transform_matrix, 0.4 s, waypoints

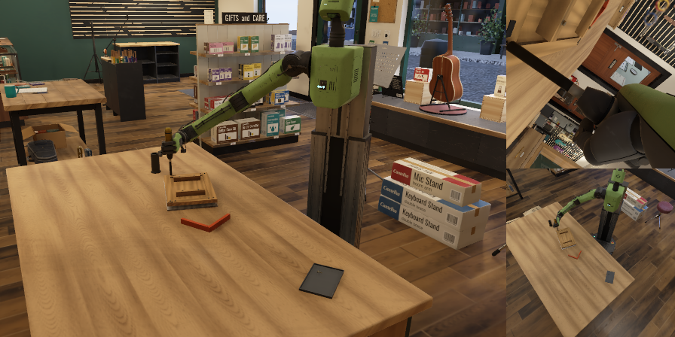R 472 -639 162, 84 -54 -5, 54 84 -4, 0, tips 35 65 102, 20 39 66, 5 38 66, -10 36 60. Base. Camera 1853 636 750, -82 -46 -34, -50 87 1
matrix: -0.058 0.540 0.840 0.472 -0.005 0.841 -0.541 -0.639 -0.998 -0.036 -0.046 0.162; gripper: 0.000; thumb: 0.035 0.065 0.102; index: 0.020 0.039 0.066; middle: 0.005 0.038 0.066; ring: -0.010 0.036 0.060
base: 0.000 0.000 0.000

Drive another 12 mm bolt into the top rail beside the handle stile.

matrix: -0.054 0.535 0.843 0.472 -0.013 0.844 -0.536 -0.639 -0.998 -0.040 -0.038 0.157; index: 0.021 0.047 0.058; middle: 0.006 0.046 0.061; ring: -0.010 0.044 0.053
base: 0.000 0.000 -0.001
